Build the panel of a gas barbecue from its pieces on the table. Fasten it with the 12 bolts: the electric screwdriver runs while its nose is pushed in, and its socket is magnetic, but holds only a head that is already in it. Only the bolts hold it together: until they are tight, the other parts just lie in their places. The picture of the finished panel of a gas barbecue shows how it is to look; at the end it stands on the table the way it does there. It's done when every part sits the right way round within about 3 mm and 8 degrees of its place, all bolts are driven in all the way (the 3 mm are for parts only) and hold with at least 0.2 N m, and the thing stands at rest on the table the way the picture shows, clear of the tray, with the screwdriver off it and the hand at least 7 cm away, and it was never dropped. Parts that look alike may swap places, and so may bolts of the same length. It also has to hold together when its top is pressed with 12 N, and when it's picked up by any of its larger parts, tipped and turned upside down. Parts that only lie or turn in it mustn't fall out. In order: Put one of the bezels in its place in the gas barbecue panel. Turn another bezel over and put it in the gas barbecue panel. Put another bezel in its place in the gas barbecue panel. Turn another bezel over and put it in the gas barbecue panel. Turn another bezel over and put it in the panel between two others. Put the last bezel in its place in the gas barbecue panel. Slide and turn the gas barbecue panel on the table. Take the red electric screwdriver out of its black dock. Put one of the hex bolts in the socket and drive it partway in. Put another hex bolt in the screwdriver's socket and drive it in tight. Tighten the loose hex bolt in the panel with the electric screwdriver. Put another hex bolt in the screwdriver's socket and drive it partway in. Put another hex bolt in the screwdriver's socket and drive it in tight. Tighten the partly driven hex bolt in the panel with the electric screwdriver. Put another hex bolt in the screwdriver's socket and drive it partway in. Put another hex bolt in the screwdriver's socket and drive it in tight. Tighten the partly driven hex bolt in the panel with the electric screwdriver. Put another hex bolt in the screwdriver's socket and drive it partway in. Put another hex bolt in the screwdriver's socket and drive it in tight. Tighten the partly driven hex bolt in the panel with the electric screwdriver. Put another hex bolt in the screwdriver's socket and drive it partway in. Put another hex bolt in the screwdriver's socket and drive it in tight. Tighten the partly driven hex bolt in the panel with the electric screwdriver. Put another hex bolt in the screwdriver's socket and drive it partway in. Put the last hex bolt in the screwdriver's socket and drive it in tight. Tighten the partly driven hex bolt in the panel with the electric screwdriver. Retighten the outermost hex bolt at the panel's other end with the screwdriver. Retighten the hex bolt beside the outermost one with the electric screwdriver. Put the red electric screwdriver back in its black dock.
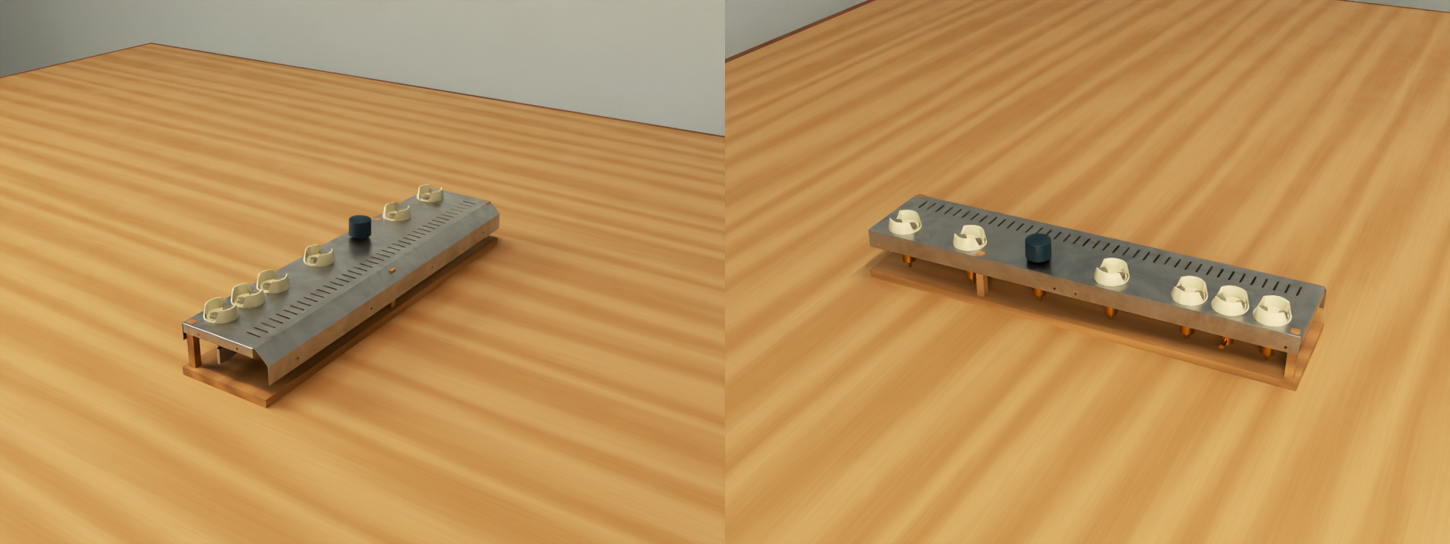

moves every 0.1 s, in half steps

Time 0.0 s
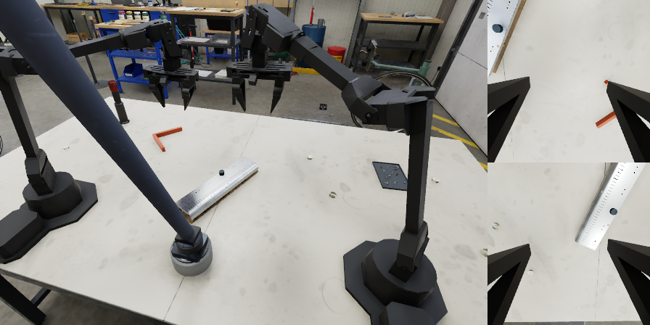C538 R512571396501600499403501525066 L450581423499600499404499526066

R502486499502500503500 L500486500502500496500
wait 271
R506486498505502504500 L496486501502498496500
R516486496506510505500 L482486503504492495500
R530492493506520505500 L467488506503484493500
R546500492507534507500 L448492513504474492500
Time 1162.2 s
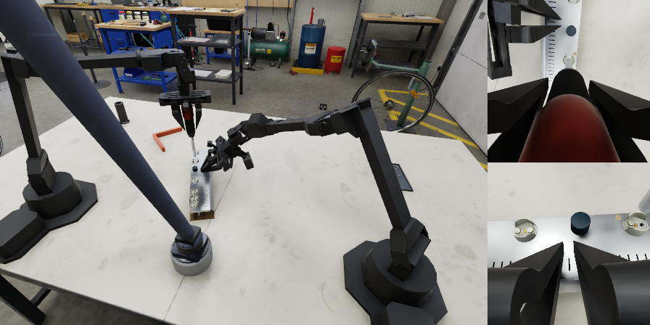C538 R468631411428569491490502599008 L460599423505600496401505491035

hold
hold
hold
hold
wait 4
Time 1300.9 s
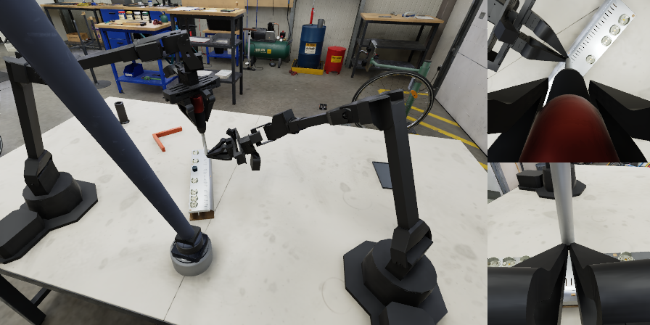C538 R474613407406534489489501599002 L472584404511599498422508438035

hold
hold
hold
hold
hold
hold
hold
hold
hold
hold
hold
L497474500
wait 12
R495456504506500508514
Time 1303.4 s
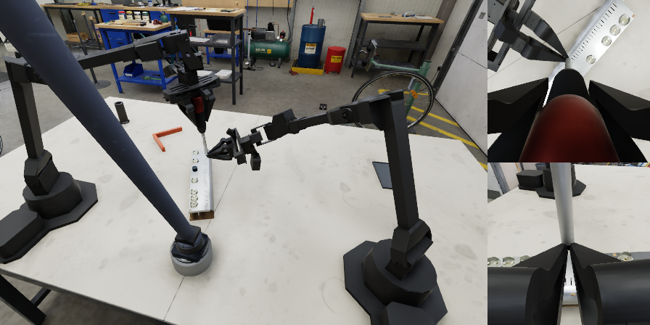C538 R475613407407534489489501599002 L472584404511599498422508438035

R495456504506500508508
hold
hold
hold
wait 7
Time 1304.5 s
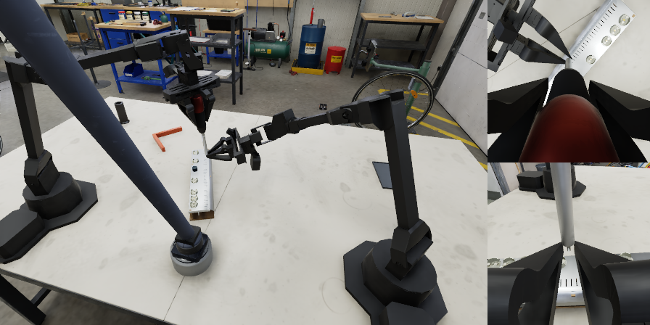C538 R474612407406533489489501599009 L472584404511599498422508438035

hold
R497468502506500505500 L497472500
R497484502502500503500 L499470498
R497494502
R498498504500502503500 L500472500501500494500
R496502508501502502500 L500472503
R491502511502500496500 L499472506501502494500
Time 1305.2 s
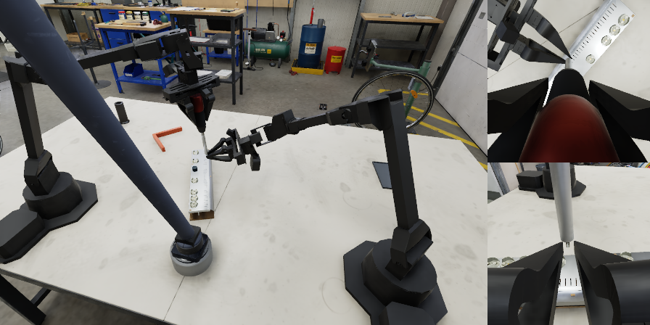C538 R474613407406533489489501599009 L472583404511599498422508438035

R485506523505500489500 L492472516503506493500
R475510538506498478500 L484472529504512492500
R469516552508498467500 L472478547505520494500
R464526563510498459500 L463486566505530494500
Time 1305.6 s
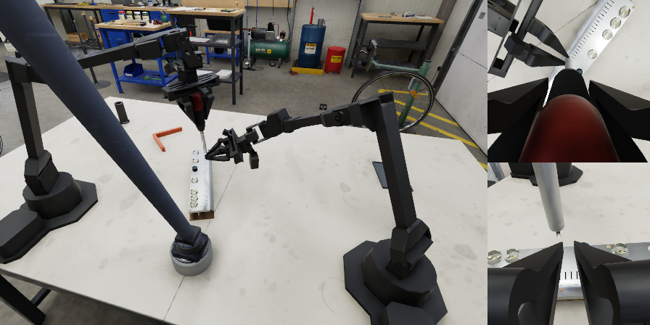C538 R472617412411543489489503599009 L471584407510599498418508444035

R463530566512498455500 L456494583506538495500
R466534562514496458500 L452504598506544495500
R470532551513496466500 L453518603508546497500
R478530535511496477500 L456532600504546499500
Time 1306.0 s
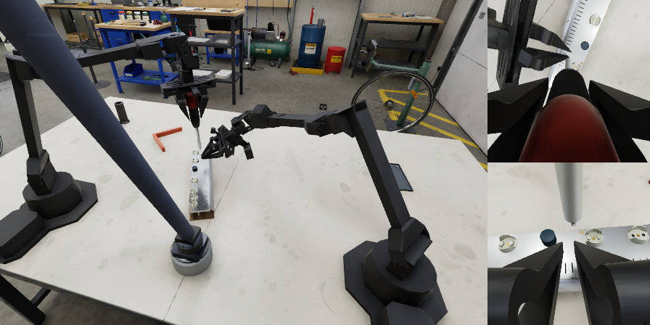C538 R468624420422562490490504599009 L465588419508600498407507463035

R485522523508498487500 L463538588504540499500
R489514515 L471540573503534500500
R491504509 L480540554502524499500
R492496506 L488532535502516499500
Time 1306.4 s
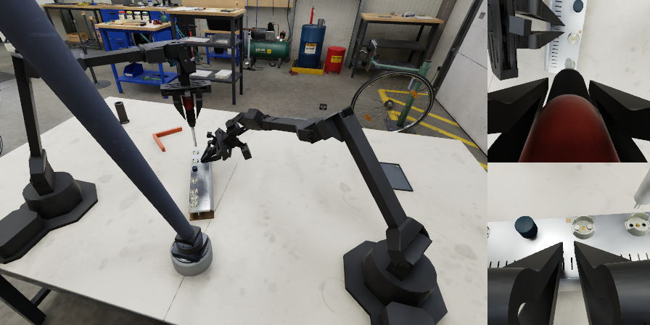C538 R467631424429569490489503599009 L459596434506600497401505487035

L494522522
R492488506 L499514508500504497500
L501506504
hold
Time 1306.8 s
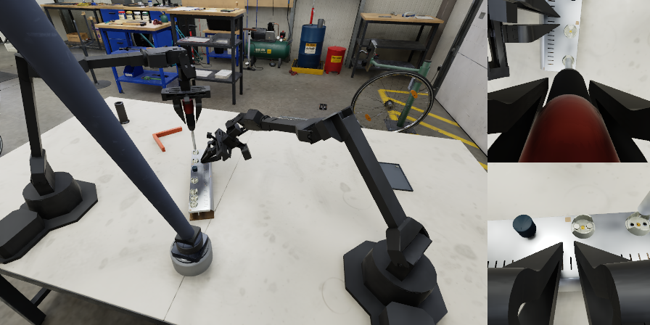C538 R466631424429569490489503599009 L458600436505600497401505491035

hold
hold
hold
hold
hold
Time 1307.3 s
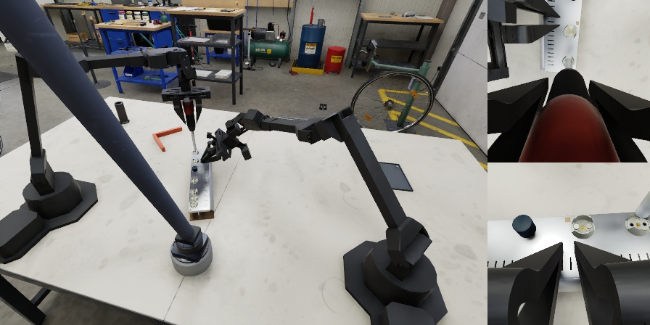C538 R466631424429569490489503599010 L458601436505600497401505491035

hold
hold
hold
hold
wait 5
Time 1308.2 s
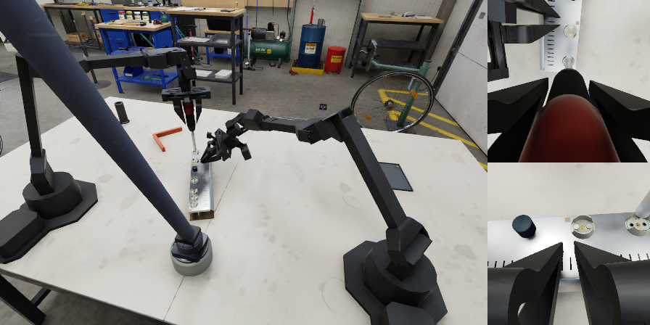C538 R466631424429569490489503599010 L458601436505600497401505491035

hold
hold
hold
hold
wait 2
